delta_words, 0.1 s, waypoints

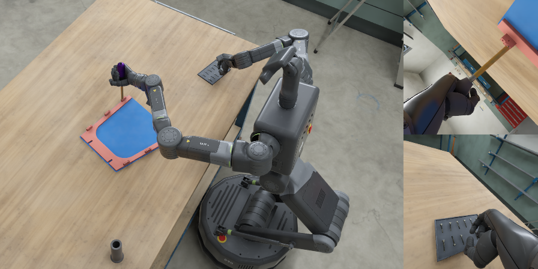R 279 1600 1558, -24 97 -1, -16 -3 99, 0, tips 18 36 106, 18 58 108, 6 43 74, -10 40 66, -21 39 60. L -229 1472 1332, -98 11 -17, 14 -21 -97, 0, tips 35 -62 103, 20 -35 71, 5 -34 71, -9 -29 68, -21 -28 67. Base. Camera 1631, 10 80 59, 99 -12 0

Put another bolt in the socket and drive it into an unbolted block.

R right 1 up 1t500500500i500500500m500500499r500500499l500500499 L right 1 up 2 tipaway 0t499497499i502491486m499490484r499487482l499489482 B501500500
